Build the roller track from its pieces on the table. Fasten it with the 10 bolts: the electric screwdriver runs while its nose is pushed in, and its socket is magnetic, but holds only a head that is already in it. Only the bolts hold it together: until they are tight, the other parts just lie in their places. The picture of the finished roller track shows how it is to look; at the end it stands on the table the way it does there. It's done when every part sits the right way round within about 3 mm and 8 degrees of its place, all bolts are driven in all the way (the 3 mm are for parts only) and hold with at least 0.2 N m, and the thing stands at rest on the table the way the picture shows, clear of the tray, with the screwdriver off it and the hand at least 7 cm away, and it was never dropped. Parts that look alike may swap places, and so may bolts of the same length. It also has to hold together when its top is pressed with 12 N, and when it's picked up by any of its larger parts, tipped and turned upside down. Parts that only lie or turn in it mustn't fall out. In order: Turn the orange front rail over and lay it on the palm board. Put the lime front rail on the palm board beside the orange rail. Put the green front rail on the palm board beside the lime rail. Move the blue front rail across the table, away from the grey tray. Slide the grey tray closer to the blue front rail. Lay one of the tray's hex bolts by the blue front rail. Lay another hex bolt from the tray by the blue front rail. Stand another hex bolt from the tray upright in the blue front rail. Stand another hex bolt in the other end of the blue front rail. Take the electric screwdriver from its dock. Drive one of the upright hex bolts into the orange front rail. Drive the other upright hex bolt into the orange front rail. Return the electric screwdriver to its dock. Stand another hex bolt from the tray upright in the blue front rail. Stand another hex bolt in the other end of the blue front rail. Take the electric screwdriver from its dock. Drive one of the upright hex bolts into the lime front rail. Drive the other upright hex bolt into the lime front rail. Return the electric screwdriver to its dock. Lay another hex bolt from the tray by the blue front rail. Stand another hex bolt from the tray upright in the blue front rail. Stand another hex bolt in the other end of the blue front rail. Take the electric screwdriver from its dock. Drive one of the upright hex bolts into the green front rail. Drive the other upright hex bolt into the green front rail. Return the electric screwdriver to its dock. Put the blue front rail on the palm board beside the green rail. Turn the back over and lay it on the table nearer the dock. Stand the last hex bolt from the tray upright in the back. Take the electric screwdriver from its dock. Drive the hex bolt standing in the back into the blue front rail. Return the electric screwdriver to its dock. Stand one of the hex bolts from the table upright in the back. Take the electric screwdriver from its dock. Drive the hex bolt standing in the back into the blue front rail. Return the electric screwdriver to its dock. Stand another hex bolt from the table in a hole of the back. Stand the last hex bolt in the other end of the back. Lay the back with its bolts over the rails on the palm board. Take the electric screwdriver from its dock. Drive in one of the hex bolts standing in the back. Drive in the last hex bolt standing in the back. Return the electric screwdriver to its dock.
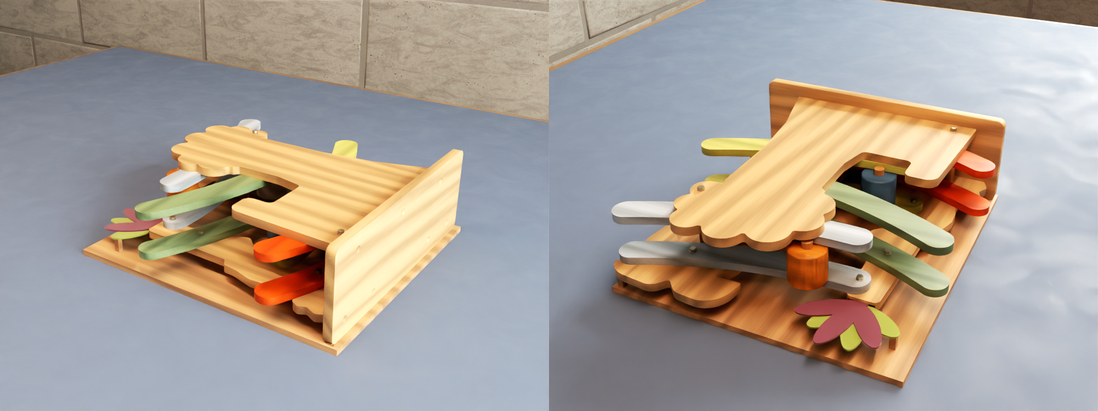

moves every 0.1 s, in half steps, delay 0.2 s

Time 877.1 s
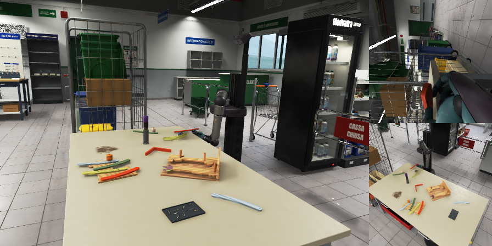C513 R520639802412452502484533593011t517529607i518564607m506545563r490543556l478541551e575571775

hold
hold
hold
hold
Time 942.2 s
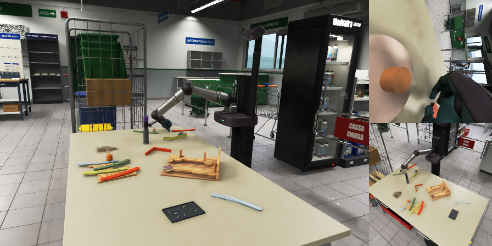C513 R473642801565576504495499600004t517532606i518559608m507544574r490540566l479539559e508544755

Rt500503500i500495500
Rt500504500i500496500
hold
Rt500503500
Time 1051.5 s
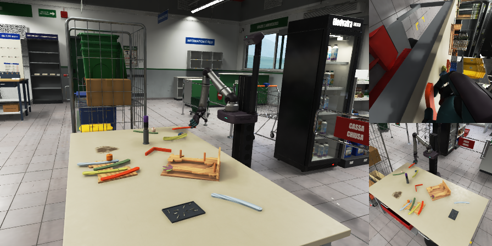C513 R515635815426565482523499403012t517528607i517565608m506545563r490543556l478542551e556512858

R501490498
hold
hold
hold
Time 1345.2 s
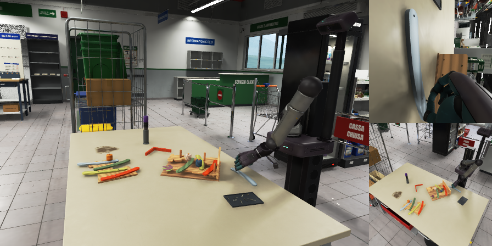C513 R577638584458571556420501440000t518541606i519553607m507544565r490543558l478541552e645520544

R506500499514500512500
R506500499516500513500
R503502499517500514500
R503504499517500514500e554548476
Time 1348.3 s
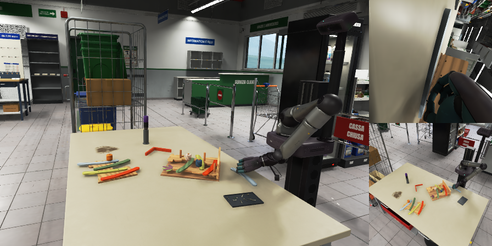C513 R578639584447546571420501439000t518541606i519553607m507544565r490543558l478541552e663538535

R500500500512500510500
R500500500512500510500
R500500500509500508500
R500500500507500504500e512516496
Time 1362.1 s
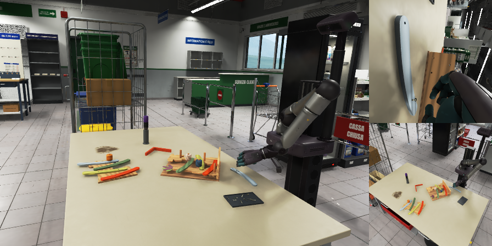C513 R580631581459562567411491455004t518533607i518561608m506543574r490540566l479539559e662521542

R496500502477538513500
R497500501477540513500
R498502503478540515500
R498502503478540515500
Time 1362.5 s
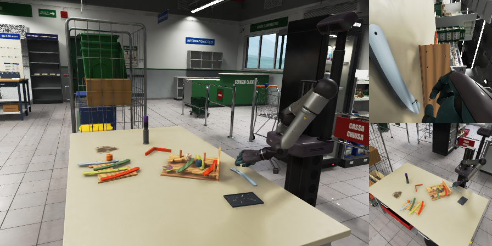C513 R580631581469569566405479478004t518533607i518561608m506543574r490540566l479539559e658521543

R499504504478540515500
R499504504480540513500
R499504504481540514500
R498502503481540514500
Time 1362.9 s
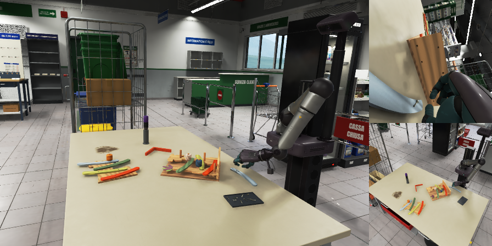C513 R580632581478574563405470501004t518533607i518561608m506543574r490540566l479539559e655520543

R498502503480540516500
R499502504480540516500
R501504506482540517500
R501504506483540515500
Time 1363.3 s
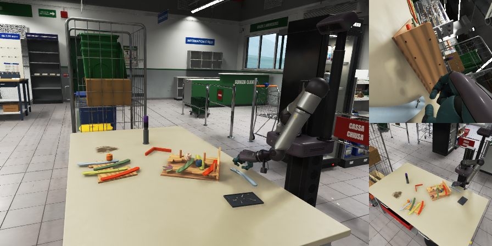C513 R580633581486580558412463531004t518533607i518561608m506543574r490540566l479539559e649520543

R501504506483540515500
R499502504483540515500
R500502507483542515500
R499502504483542515500
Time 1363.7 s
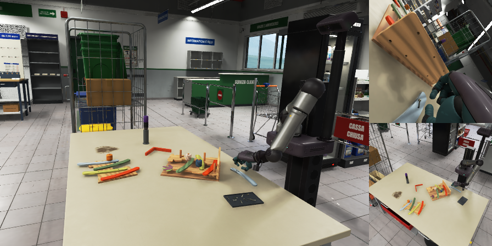C513 R580634581491585552426460554004t518533607i518561608m506543574r490540566l479539559e644521543

R501504506484542513500
R502502504484542513500
R504502505484542513500
R504500505482542512500
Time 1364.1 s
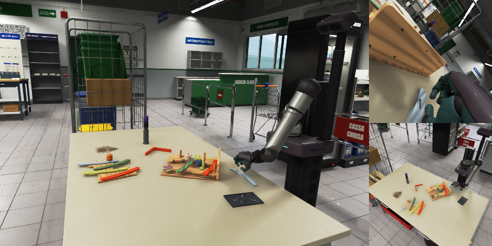C513 R580635581496589545446460574004t518533607i518561608m506543574r490540566l479539559e639521544

R504500505482542512500
R502500504483542511500
R502502504485544512500e465494517
R501502503483544511500
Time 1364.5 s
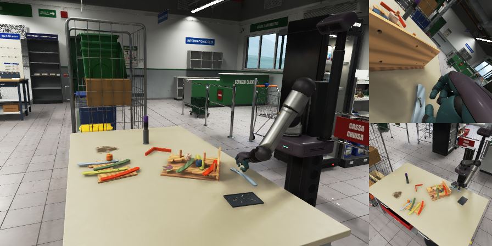C513 R581635581499593536470465589004t518533607i518561608m506543574r490540566l479539559e635520546

R502502504483544511500
R502500501483542508500
R502500501483542508500
R500500500483542508500
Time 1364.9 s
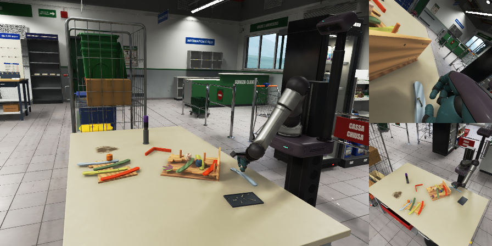C513 R581636581501596527496473596004t518533607i518561608m506543574r490540566l479539559e629519550

R499502502483544508500
R498502503482544505500
R496504502482544505500
R495504504483540503500
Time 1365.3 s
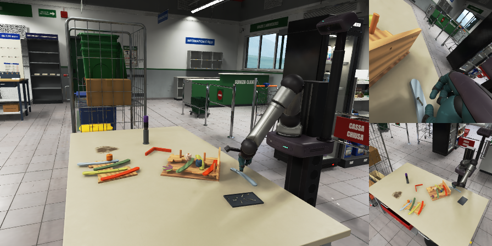C513 R581637580502598517522483596004t518533607i518561608m506543574r490540566l479539559e624517553

R496504502483536503500
R498504503486528503500
R498502503490522501500
R498502503493512500500
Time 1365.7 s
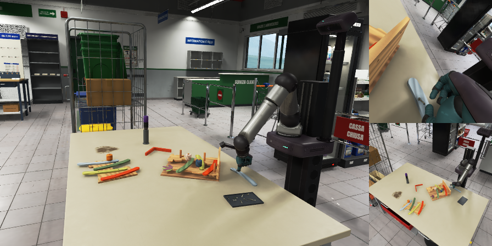C513 R580637580502600507545493589004t518533607i518561608m506543574r490540566l479539559e618516558

hold
hold
R503498502500500500500
hold
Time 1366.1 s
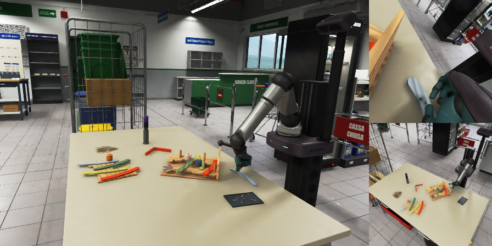C513 R580638580502600503551496586004t518533607i518561608m506543574r490540566l479539559e617515559

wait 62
R499498502
R499494502498498499500
R498490503498492496500
R497488505498482492500
R495486504498474489500
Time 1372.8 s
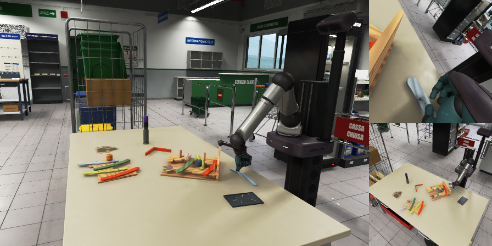C513 R580637580503600503551496586004t518533607i518561608m506543574r490540566l479539559e617515559

R492486502497466486500
R493486500495460485500
R493488503494458484500
R493488503492456483500
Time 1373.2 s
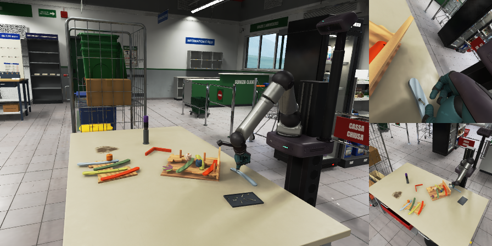C513 R579635580509600502536495593004t518533607i518561608m506543574r490540566l479539559e618513560

R493490503491456485500e500482519
R494490501490456486500
R496490502489456488500
R494490501489456488500
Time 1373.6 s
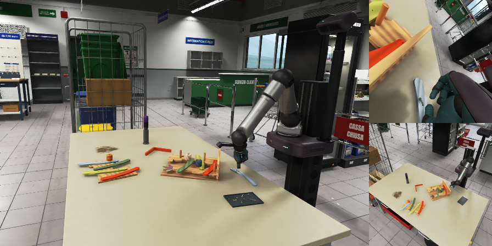C513 R578633580518598501510497599004t518533607i518561608m506543574r490540566l479539559e618510563

R493490503488456490500
R495492504488456490500
R496494502487456491500
R498494503486456493500
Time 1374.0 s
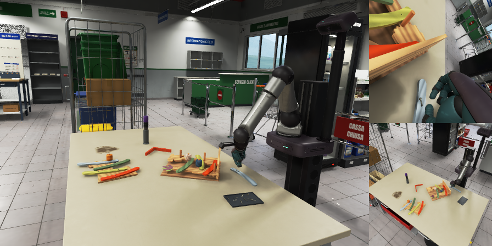C513 R577632580525597500484504599004t518533607i518561608m506543574r490540566l479539559e619506567

R498494503484456495500
R498494503484456495500
R498494503484456495500
R496494502483456496500
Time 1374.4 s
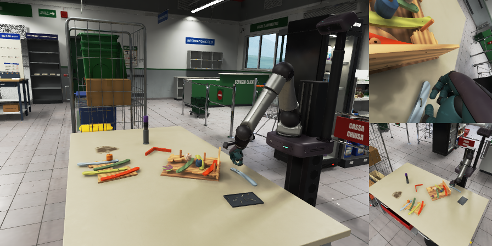C513 R577631581529596499462512592004t518533607i518561608m506543574r490540566l479539559e620503570

R496496502482456498500
R496496502482456498500
R496498502483456501500
R497498505483456501500
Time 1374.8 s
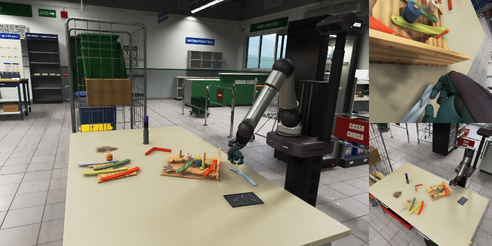C513 R576630581532595498437523574004t518533607i518561608m506543574r490540566l479539559e622498577

R499500504483456501500
R499498504482456502500
R498498503483456503500
R498498503483456503500
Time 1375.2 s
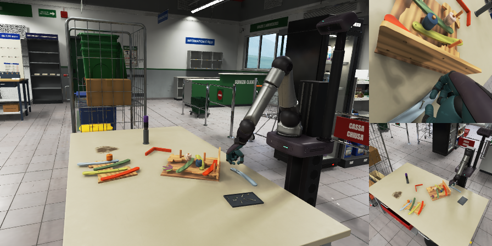C513 R575630581533594497420530552004t518533607i518561608m506543574r490540566l479539559e622495583

R497500505484456506500
R498500503484456506500
R498502503484456506500
R498502503484456506500
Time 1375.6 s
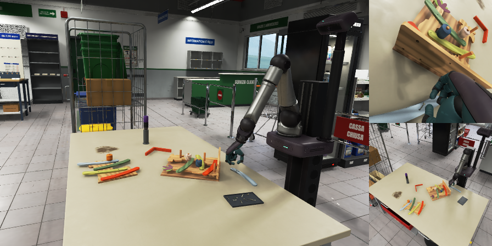C513 R575630581532595497409531526004t518533607i518561608m506543574r490540566l479539559e621493589

R499502504483456508500
R501502506485456509500
R504502505486456510500
R502504504486456510500e479504522
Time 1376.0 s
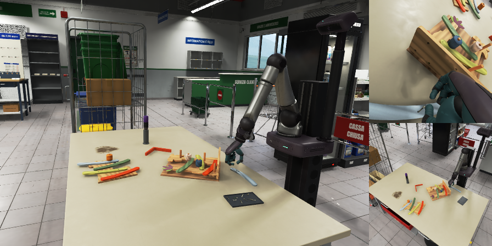C513 R574631581529596496404529502004t518533607i518561608m506543574r490540566l479539559e619492594

R504506505488456511500
R502506504488456511500
R501506506490456512500
R501504506490456512500
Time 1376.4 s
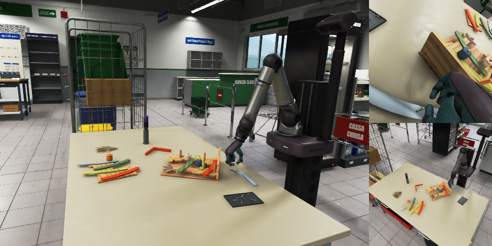C513 R574632582524597496407521471004t518533607i518561608m506543574r490540566l479539559e615493598

R503506507491456513500
R504506505491456513500
R504508505493456514500
R503508502493456514500
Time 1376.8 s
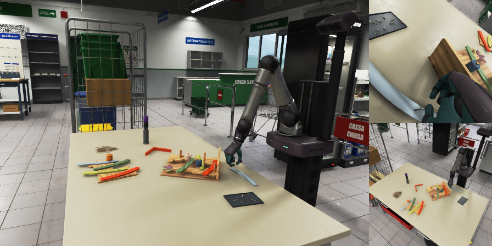C513 R574633583518598496415514449004t518533607i518561608m506543574r490540566l479539559e612495600

R503506502495456516500
R505506503496456517500
R504508505496456517500
R504510505497458515500
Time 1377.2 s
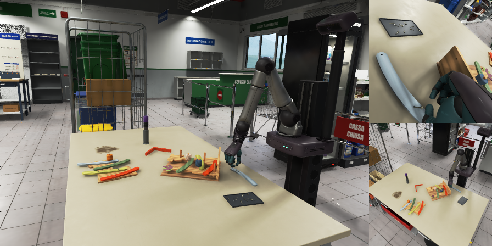C513 R574634583509600496433504426004t518533607i518561608m506543574r490540566l479539559e606498601

R504512505498464513500
R504512505500472512500
R505512503500480507500
R503510502501488506500
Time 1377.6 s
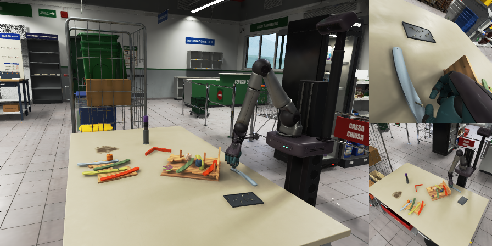C513 R574636584501600497453498412004t518533607i518561608m506543574r490540566l479539559e602501602

hold
hold
hold
hold
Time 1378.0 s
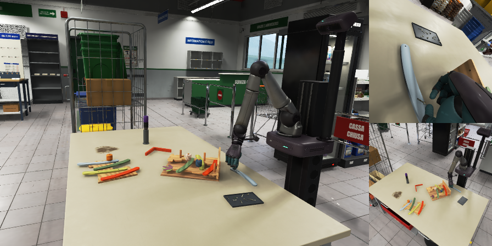C513 R574638584498600497459497409004t518533607i518561608m506543574r490540566l479539559e601502602

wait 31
R506502499500502500500
R510506499498506499500
R517512497498508499500
R516516498500510500500
R514518497500508500500
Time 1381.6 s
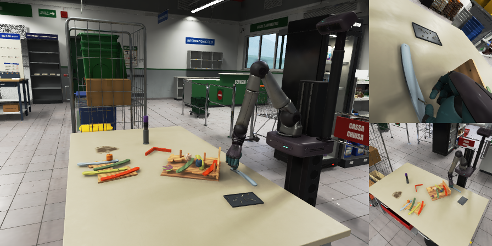C513 R575638584498600497458497409004t518533607i518561608m506543574r490540566l479539559e600502602

R508518498
R504514501
R502508501499502502500
hold
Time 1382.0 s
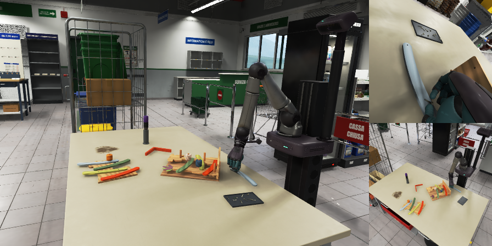C513 R577642583499600497454497412004t518533606i518561608m506543574r490540566l479539559e598505600

hold
Rt500499501
hold
Rt500501500i500499500
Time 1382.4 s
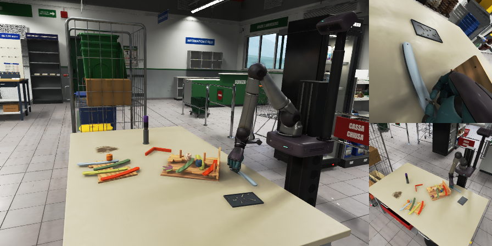C513 R577642583498600497453496412004t518533606i518560607m506543574r490540566l479539559e597505600

Rt500503499i500497499m500500499r500500499l500500499
Rt500506498i501495498m500500497r500500497l500500497
Ri501495498
Rt501504499m500500497r500500497l501500497
Rm500500497r500500497l501501498
Rt500502500i500498500m500500497l500500498
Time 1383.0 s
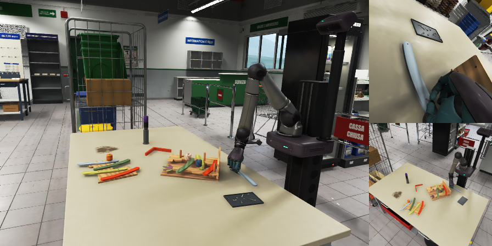C513 R577642583498600497453496412000t518539604i519556605m506543571r490540563l479539557e597506600

Rt500502500i500498500m500500497r500500497l500500498
Rt500502500i500497500m500500497l500500498
Rt500503500m500500497r500501497l500501498
Rt500503499m500500497r500501497l500501498
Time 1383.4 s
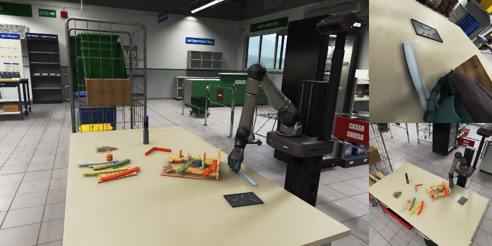C513 R577642583498600497453496412000t518540604i519555605m506543568r490540561l479539554e597506600

R502496504i501496499
R502492504t500503499m500501498r500501498l500501499
R502488501t500504499
R502484501i500496498m500501499r499501499
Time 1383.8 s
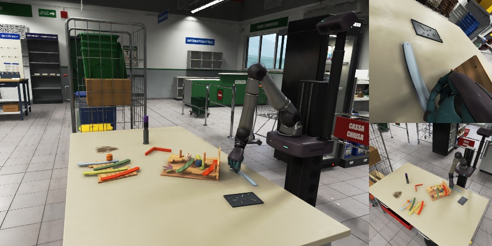C513 R577642583498600497453496412000t518541605i519554606m506544564r490541557l479541552e598505600

R500482500t500505498i500495498r499501499
R499480502
R499480502l500501500
R500480500i501495497
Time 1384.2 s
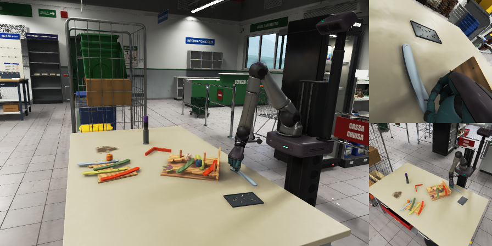C513 R577640583498600497453496412000t518541605i519554607m506545563r490542556l479541551e600503601

R500486500
R501492498
hold
hold
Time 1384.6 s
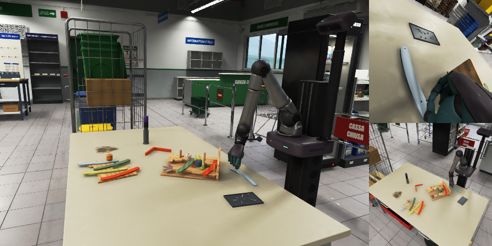C513 R577637583498600497453496412000t518541606i519554607m506545563r489543556l478542551e603500602

Rt501505497
hold
hold
hold
